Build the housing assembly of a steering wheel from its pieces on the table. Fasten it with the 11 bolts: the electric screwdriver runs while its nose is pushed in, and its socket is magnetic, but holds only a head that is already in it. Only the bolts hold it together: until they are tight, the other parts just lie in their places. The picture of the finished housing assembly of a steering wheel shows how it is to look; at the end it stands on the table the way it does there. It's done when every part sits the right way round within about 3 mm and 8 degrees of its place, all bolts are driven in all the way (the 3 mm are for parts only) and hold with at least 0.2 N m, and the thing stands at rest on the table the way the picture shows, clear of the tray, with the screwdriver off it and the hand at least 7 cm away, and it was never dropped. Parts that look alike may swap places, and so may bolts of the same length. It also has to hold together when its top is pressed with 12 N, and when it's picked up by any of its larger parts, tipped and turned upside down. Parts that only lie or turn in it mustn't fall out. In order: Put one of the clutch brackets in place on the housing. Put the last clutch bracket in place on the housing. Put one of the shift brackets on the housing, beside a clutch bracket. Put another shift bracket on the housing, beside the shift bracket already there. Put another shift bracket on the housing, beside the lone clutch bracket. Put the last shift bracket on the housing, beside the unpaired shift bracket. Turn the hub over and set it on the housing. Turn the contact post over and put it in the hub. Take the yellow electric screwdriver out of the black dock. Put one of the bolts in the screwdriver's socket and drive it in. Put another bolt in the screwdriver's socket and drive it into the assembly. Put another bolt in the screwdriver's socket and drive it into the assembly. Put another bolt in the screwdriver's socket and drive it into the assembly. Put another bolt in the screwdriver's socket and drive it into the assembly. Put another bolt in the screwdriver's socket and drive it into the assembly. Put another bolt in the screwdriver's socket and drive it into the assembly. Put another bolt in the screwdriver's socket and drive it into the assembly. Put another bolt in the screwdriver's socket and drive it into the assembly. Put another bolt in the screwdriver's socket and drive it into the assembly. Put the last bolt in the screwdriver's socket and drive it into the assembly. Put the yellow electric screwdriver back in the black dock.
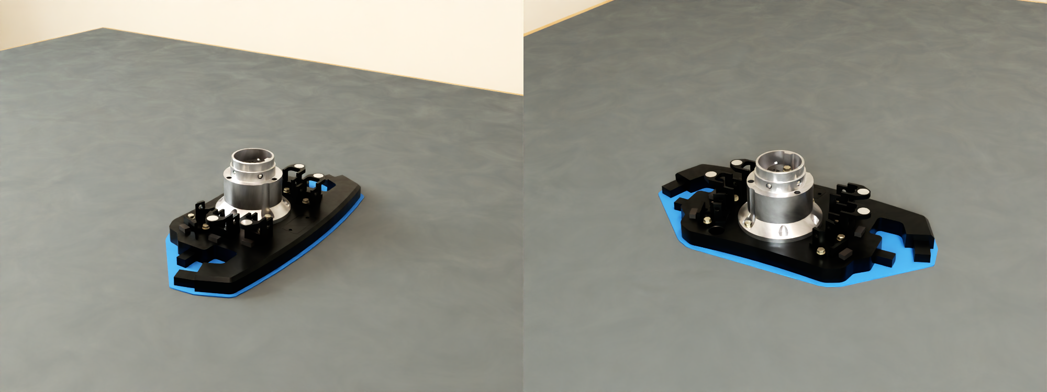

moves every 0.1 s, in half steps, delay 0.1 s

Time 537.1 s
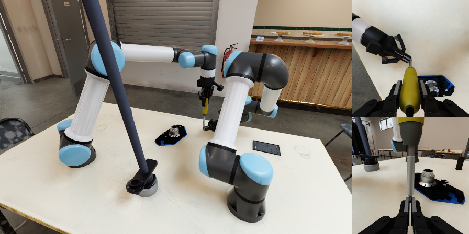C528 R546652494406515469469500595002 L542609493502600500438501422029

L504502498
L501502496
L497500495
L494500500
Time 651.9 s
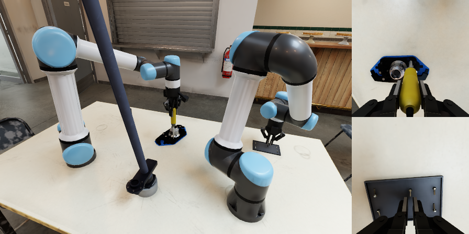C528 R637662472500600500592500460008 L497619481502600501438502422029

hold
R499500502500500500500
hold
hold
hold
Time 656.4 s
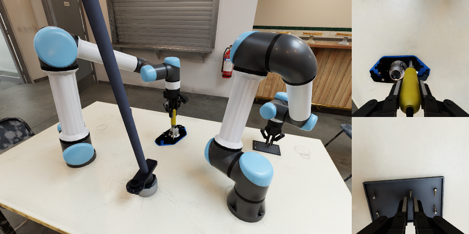C528 R637662472500600500591500459008 L497621481502600501438502422029

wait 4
L498498499
hold
hold
hold
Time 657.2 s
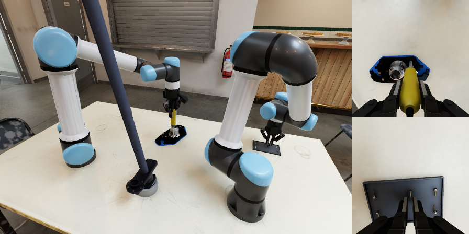C528 R637662472500600500591500459008 L496621481502600501438502422029

L500498500
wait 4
L500500500
L500502500
L500502500
L500502500
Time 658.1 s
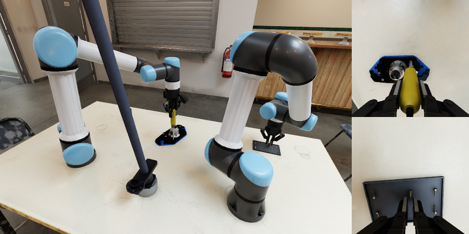C528 R637662472500600500591500459008 L496622481502600501438502422029

L500502500
hold
hold
hold
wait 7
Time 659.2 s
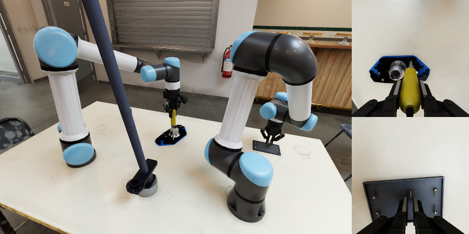C528 R637662472500600500591500459008 L496622481502600501438502422029

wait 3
L500500500
L500498500
L501496498
hold
hold
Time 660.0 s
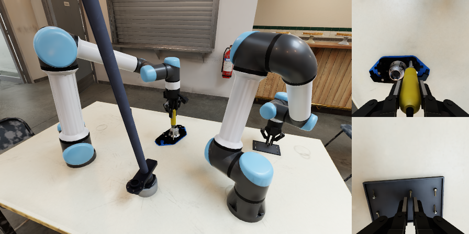C528 R637662472500600500591500459008 L497621481502600501438502422029

hold
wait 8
L499498502
hold
hold
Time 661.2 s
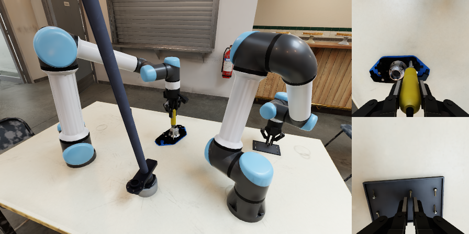C528 R637662472500600500591500459008 L496621481502600501438502422029

hold
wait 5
L500500500
L500502500
L500502500
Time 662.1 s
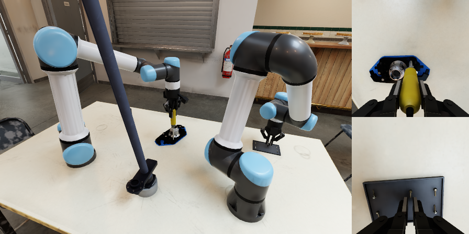C528 R637662472500600500591500459008 L496622481502600501438502422029

L500502500
L500502500
hold
hold
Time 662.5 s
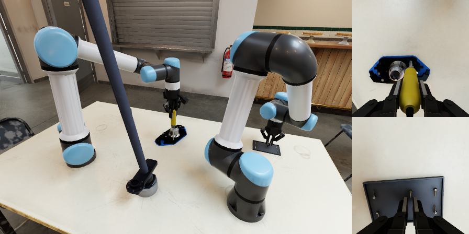C528 R637662472500600500591500459008 L496622481502600501438502422029

L500500500
L500502500
hold
L500500500
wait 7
L500502500
